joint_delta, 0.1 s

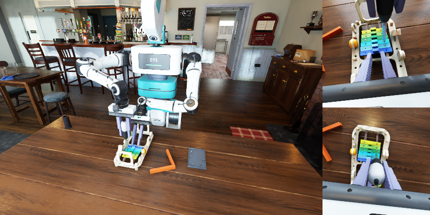R joints 89 23 -100 89 90 -80 67, 476 -78 149, -1 0 -100, 0 -100 0, 34. L joints 47 6 -95 101 6 -94 -84, 421 -47 43, 65 0 -76, 0 -100 0, 25. Torso joints 404. Base. Camera 1101 245 644, -88 -18 -45, -20 98 1

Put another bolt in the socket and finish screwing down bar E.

R506498506492507492494490 L498501499494502508500499
